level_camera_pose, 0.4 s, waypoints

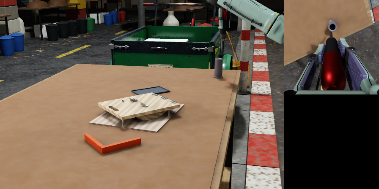R 390 215 1927, 1 100 -2, 69 1 73, 29. Base. Camera 483, -1 28 96, 100 2 0
R598554732501600498569501573029 B500500500

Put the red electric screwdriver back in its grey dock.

R599554733501600498569500573015
